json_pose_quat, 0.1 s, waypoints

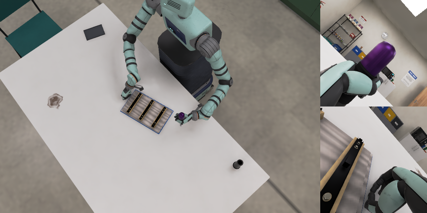R 572 17 -1, -3 0 -100, 100 -5 -3, 0, tips 15 33 91, 16 45 93, 5 36 62. L 463 387 221, 46 -88 12, -88 -47 -7, 0, tips 30 -53 87, 16 -28 65, 4 -26 63. Base. Camera 830 813 1909, -19 -29 -94, -76 64 -5
{"right": {"position": [0.572, 0.017, -0.001], "rotation": [0.009, -0.725, -0.689, 0.011], "gripper": 0.000, "thumb": [0.015, 0.033, 0.091], "index": [0.016, 0.045, 0.093], "middle": [0.005, 0.036, 0.062]}, "left": {"position": [0.463, 0.387, 0.221], "rotation": [0.362, 0.556, -0.363, 0.654], "gripper": 0.000, "thumb": [0.030, -0.053, 0.087], "index": [0.016, -0.028, 0.065], "middle": [0.004, -0.026, 0.063]}, "base": [0.000, 0.000, 0.000]}

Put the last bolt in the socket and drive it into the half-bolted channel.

{"right": {"rotation": [0.012, -0.729, -0.685, 0.013], "thumb": [0.015, 0.034, 0.089], "index": [0.016, 0.042, 0.091], "middle": [0.005, 0.036, 0.059]}, "left": {"position": [0.463, 0.387, 0.222], "rotation": [0.361, 0.560, -0.365, 0.650], "thumb": [0.028, -0.064, 0.079], "index": [0.018, -0.037, 0.041], "middle": [0.005, -0.039, 0.047]}, "base": [0.000, 0.001, 0.000]}
